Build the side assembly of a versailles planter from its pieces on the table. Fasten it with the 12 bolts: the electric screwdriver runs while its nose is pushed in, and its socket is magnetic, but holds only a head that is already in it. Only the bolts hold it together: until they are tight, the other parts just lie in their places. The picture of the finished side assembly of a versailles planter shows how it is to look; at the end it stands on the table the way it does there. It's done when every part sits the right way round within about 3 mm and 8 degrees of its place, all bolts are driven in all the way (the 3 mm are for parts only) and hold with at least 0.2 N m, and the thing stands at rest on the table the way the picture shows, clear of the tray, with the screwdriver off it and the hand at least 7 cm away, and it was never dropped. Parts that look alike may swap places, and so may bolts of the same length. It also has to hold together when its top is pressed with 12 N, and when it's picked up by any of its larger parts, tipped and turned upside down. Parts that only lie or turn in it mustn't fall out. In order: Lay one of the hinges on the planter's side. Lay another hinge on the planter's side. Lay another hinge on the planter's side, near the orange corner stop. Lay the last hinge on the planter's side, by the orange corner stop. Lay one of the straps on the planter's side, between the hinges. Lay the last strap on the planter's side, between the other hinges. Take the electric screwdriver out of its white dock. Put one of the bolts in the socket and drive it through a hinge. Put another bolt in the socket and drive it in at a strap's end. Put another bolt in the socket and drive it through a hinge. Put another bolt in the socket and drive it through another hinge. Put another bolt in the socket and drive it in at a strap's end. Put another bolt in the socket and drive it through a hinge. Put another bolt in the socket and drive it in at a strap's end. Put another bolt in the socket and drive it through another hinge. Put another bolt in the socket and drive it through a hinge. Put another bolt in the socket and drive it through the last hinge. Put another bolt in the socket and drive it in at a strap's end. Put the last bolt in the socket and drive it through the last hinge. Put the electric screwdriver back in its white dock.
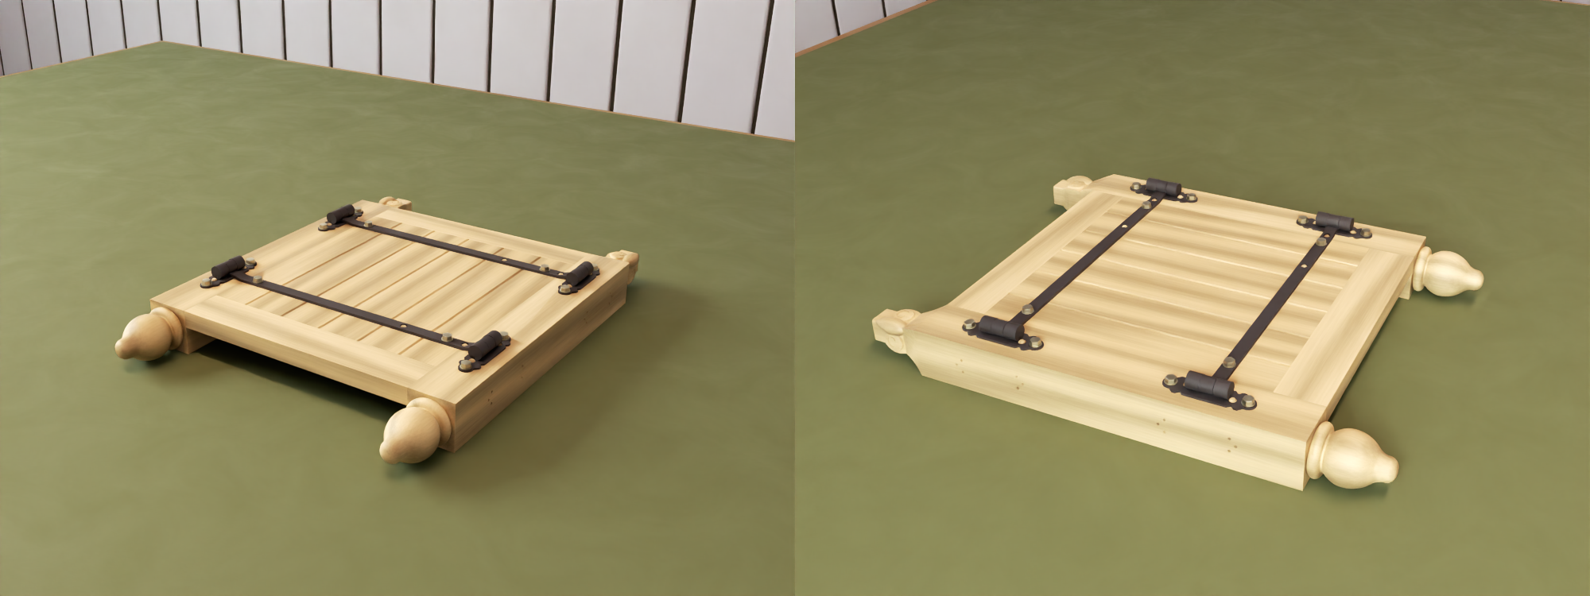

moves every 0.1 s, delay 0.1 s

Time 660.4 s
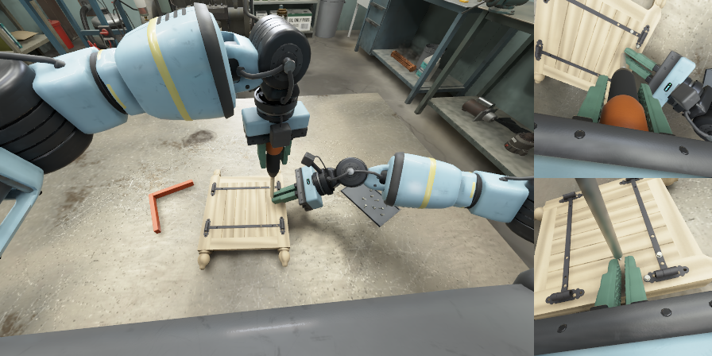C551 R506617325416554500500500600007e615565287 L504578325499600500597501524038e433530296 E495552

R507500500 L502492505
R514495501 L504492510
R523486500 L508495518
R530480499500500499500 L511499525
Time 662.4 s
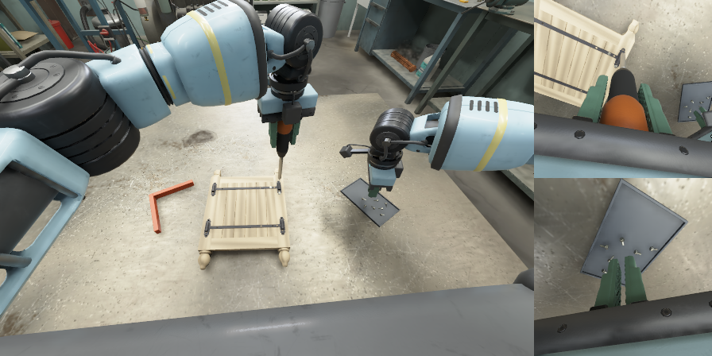C551 R579616329523597493527500596007e622537287 L510578341499600500597501524038e448530296 E495552

R500503500
hold
hold
hold
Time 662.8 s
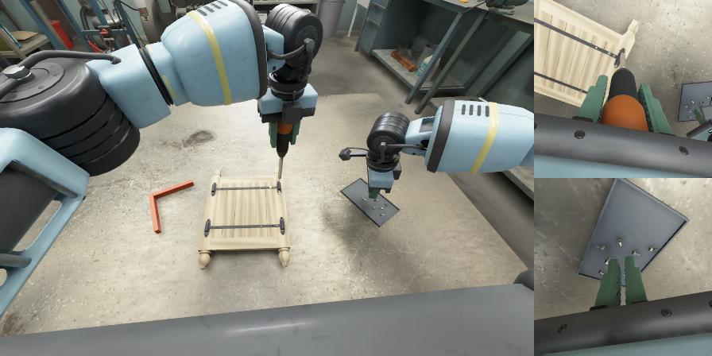C551 R579617329525597493527500596007e621537287 L510578341499600500597501524038e448530296 E495552

hold
hold
hold
hold
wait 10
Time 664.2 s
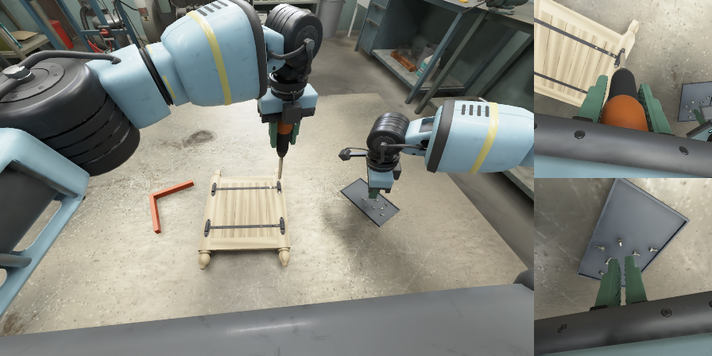C551 R579617329525597493527500596007e621537287 L510578341499600500597501524038e448530296 E495552

hold
hold
hold
hold
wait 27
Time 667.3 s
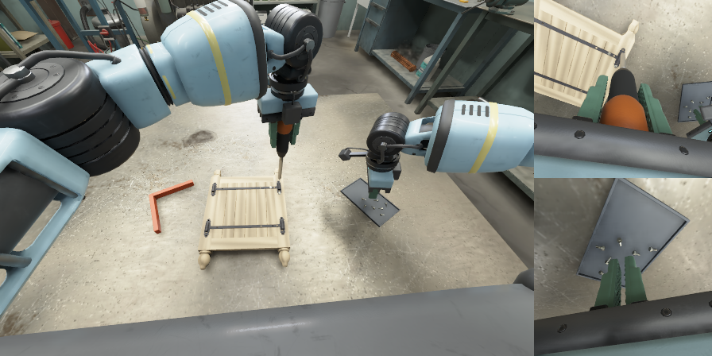C551 R579617329525597493527500596007e621537287 L510578341499600500597501524038e448530296 E495552

hold
hold
hold
hold
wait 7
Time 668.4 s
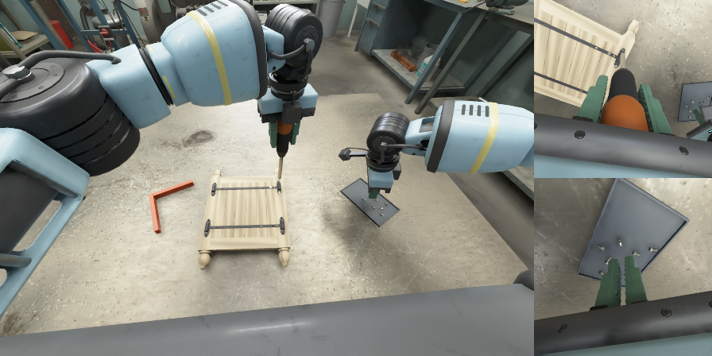C551 R579617329525597493527500596007e621537287 L510578341499600500597501524038e448530296 E495552

hold
hold
hold
hold
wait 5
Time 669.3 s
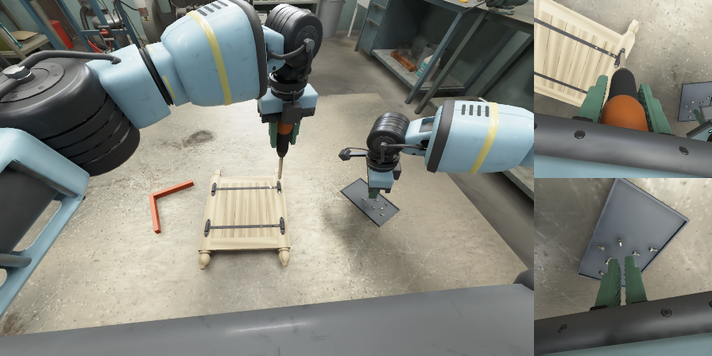C551 R579617329525597493527500596007e621537287 L510578341499600500597501524038e448530296 E495552

hold
hold
hold
hold
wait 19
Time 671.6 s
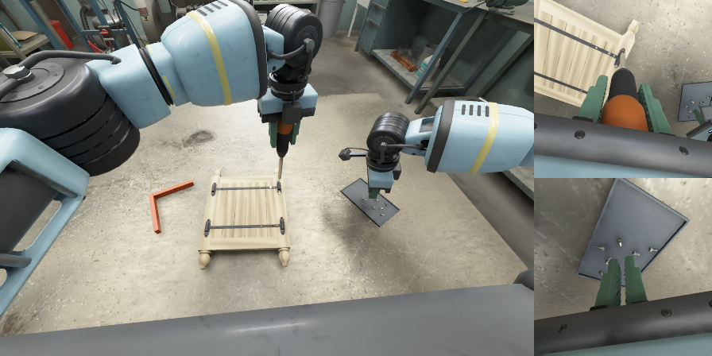C551 R579617329525597493527500596007e621537287 L510578341499600500597501524038e448530296 E495552

hold
hold
hold
hold
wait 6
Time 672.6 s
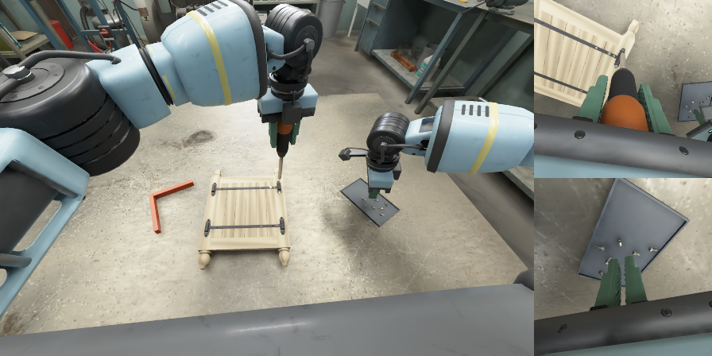C551 R579617329525597493527500596007e621537287 L510578341499600500597501524038e448530296 E495552

hold
hold
hold
hold
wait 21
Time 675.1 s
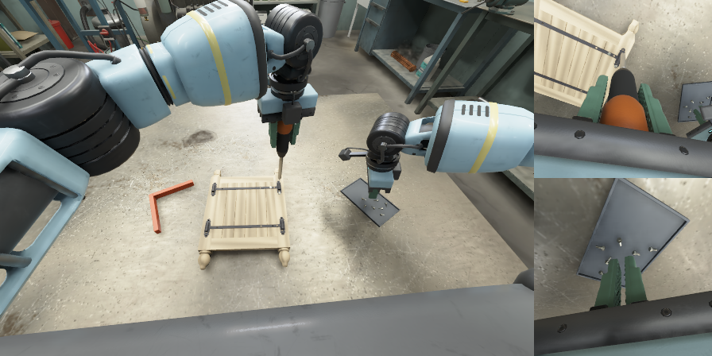C551 R579617329525597493527500596007e621537287 L510578341499600500597501524038e448530296 E495552

R500503500500501500503 L500501501
R500508500500502500503 L500505502
R500512499500503500497 L499507503
R500513499500503500500 L499507503
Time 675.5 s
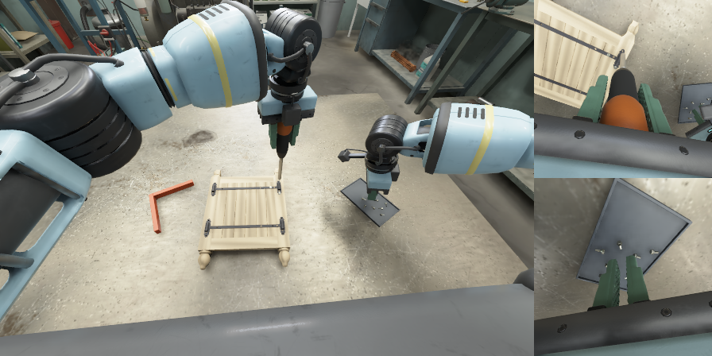C551 R579620329525597493529500596010e621538287 L510580342499600500597501524038e449531296 E495552

R499510500500502500500 L499505501
R497506501 L499503500
R495503501 L499502500
R495501501 L500501499
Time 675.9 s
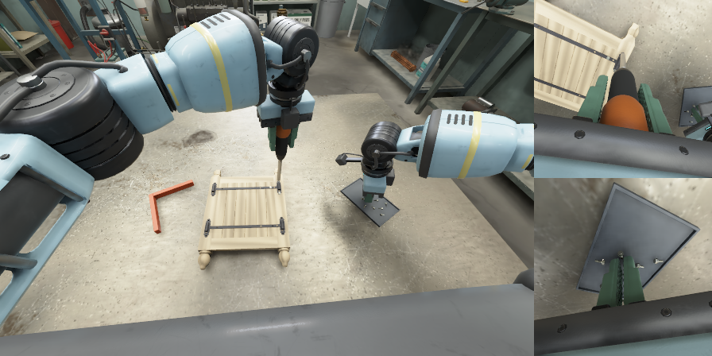C551 R578624329524597492531500595004e619540288 L510582342499600500597501524038e448532296 E495552

R497500501500500500504 L500500499
R500500500
hold
R502501499
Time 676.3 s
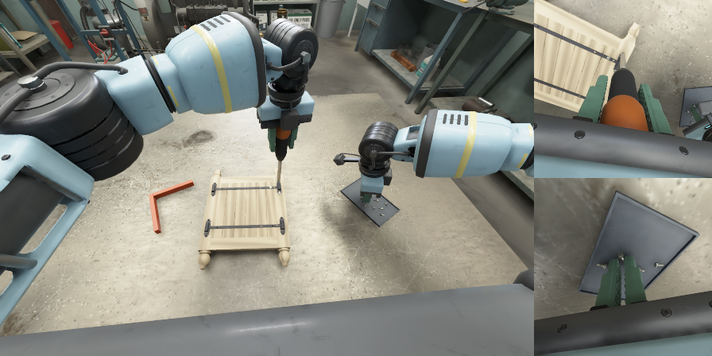C551 R578624329524597492532500595007e619541289 L510583342499600500597501524038e448532296 E495552

R502501499
R502502499
R501503499
R500503499 L501499500
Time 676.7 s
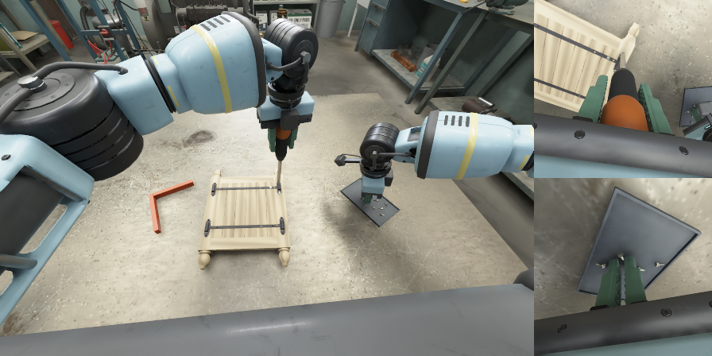C551 R578625329524597492531500595007e619541289 L510583342499600500597501524038e448532296 E495552

R500502500
L500499500
hold
hold
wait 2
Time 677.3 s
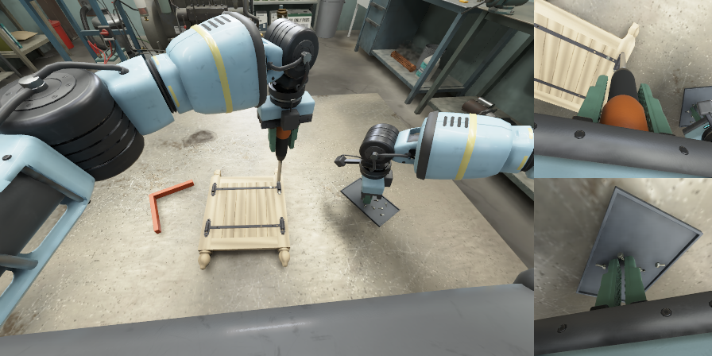C551 R578625329525597492531500595007e619541289 L510583342499600500597501524038e448532296 E495552

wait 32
R500502500500500500503
R500502500500500500503
R500502500500500500491 L500499501
hold
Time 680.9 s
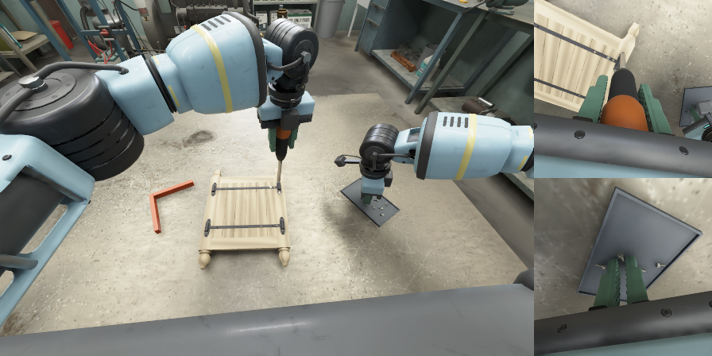C551 R578625329525597492532500595009e619541289 L510583342499600500597501524038e448533297 E495552

L500499500
hold
hold
hold
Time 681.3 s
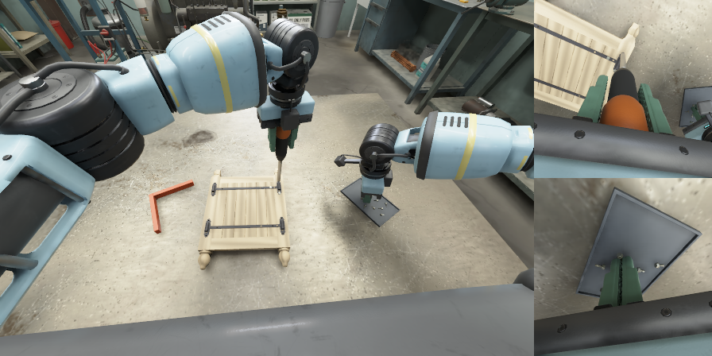C551 R578625329525597492532500595002e619541289 L510582342499600500597501524038e448532296 E495552

hold
hold
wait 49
R500501499
R500498499 L500500500
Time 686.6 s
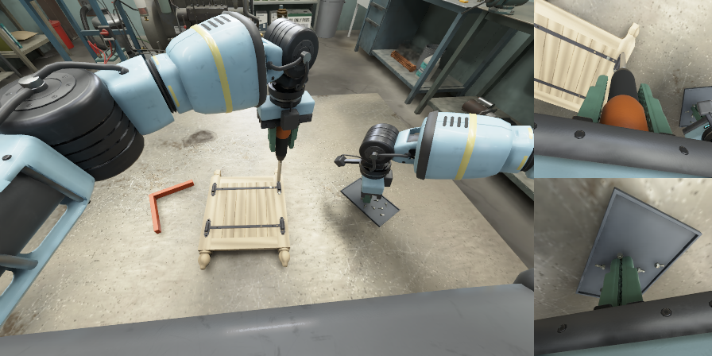C551 R578625329525597492532500595002e619541289 L510582342499600500597501524038e448532296 E495552

R499492499 L500501500
R494485500501500503500 L500503500
R488482500502500508500e507490494 L500503500
R477485499504500515500 L500504500
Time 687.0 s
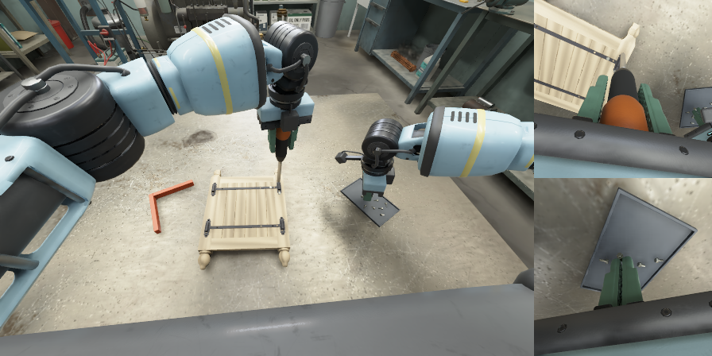C551 R576621329521598493531500595002e620540288 L510583342499600500597501524038e448533296 E495552

R466491497506499522500 L500507500
R458493496507499526500 L500509500
R454492496508499528500 L500509501
R451491498508499529500 L500509501
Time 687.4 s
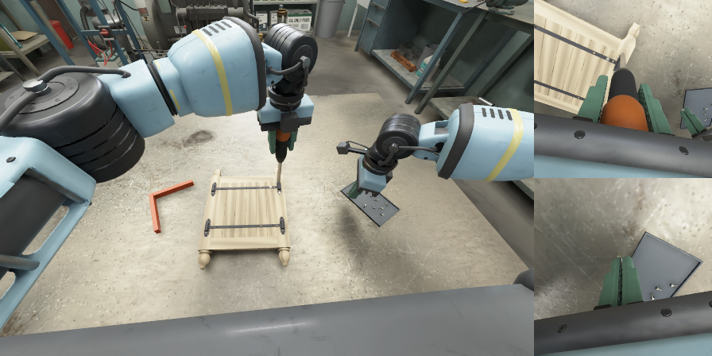C551 R561616328488599502530501595002e625539283 L510584342499600500597501524038e448533297 E495552

R452491500508499530500e510510488 L499510501
R452491499509499530500
R452490497509499530500
R454490496509500529500
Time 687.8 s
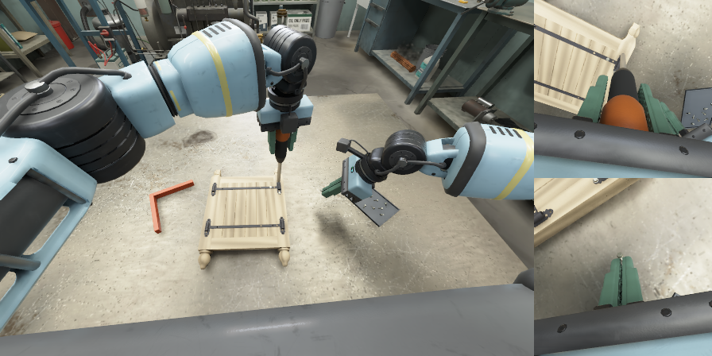C551 R540612327447584514528502596002e630545278 L510585343500600500597500524038e448534297 E495552

R456490496509500529500
R459494498508499525500
R463498500506500520500e490521507
R466505504504500513500
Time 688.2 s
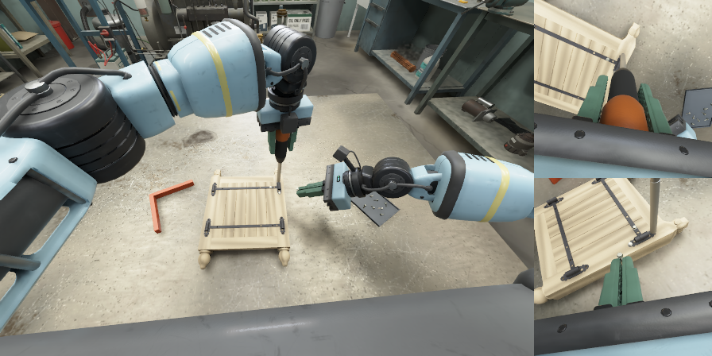C551 R521609325419555521526501596002e629554277 L510585343499600500597501524038e448534297 E495552

R470511507502500507500
R472513508
R474513508e476501522
R480512507
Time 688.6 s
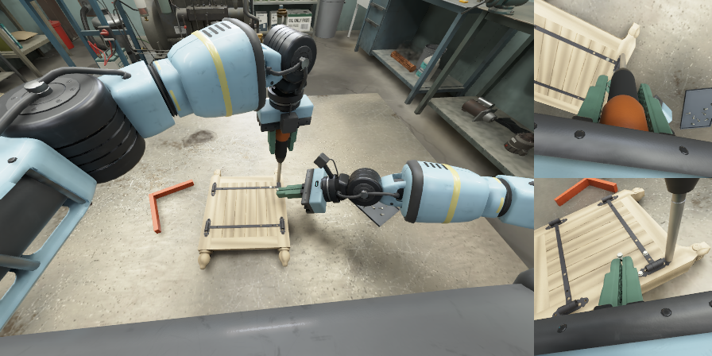C551 R508613327414546523526501596002e621560284 L510584343500600500597501524038e448534297 E495552

R488510505
R495508502
R499506501e499507499
R500505500
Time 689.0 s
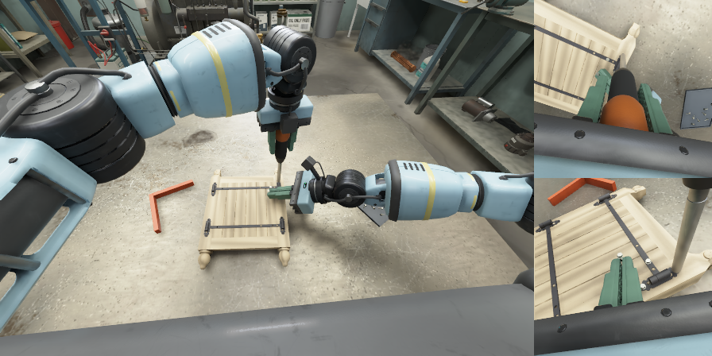C551 R503617329415547523526501596002e615561289 L510585343500600500597500524038e448534297 E495552

R501504500e501507496
hold
L500508501
hold
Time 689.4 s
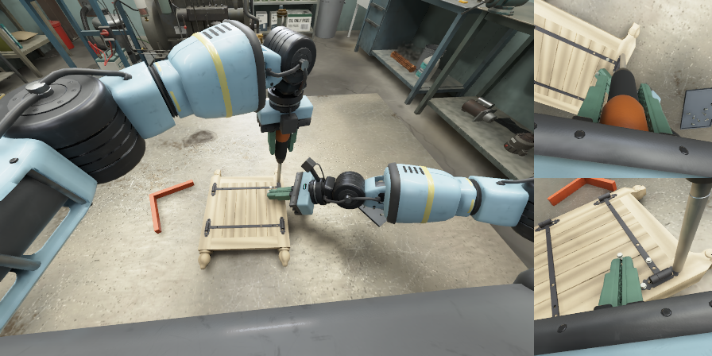C551 R503617329414546523527500596002e616564287 L510585343500600500597500524038e448534297 E495552

hold
hold
hold
hold
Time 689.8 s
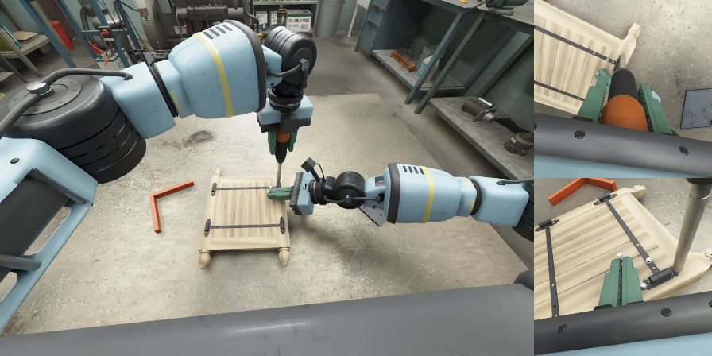C551 R503617329414546523527500596002e616564287 L510585343499600500597501524038e448534297 E495552

hold
hold
hold
hold
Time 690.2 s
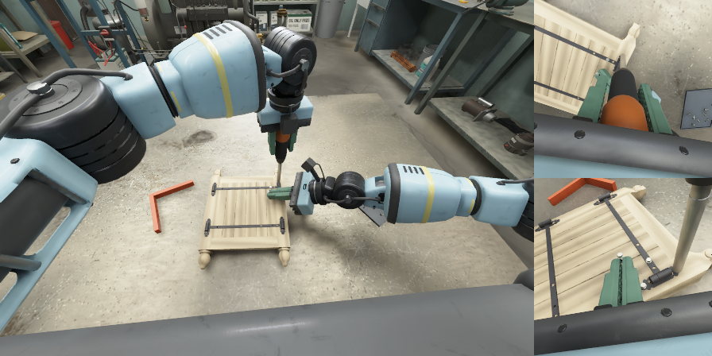C551 R503617329414546523527500596002e616564287 L510585343499600500597501524038e448534297 E495552

hold
hold
hold
hold
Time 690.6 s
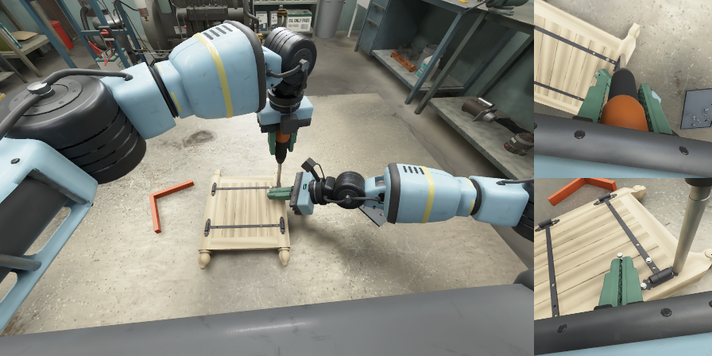C551 R503617329414546523527501596002e616564287 L510585343499600500597501524038e448534297 E495552

hold
hold
hold
hold
